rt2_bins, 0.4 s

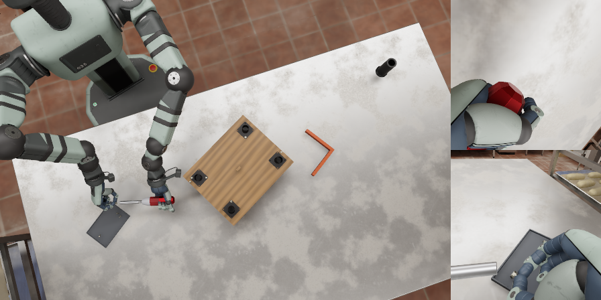R 546 -216 95, 51 33 -80, 42 -90 -11, 0, tips 15 34 91, 16 44 92, 5 37 55, -8 35 50. L 688 -82 120, 90 -42 8, -9 0 100, 0, tips 31 -55 85, 16 -29 60, 4 -28 60, -7 -25 56. Base. Camera 777 107 1418, -13 8 -99, 55 83 0

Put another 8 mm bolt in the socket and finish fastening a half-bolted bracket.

0 129 127 130 135 119 164 255 128 128 128 128 128 128 128 128 128 128 128 128 128 128 128 128 128 128 255 128 128 128 128 128 128 128 128 128 128 128 128 128 128 128
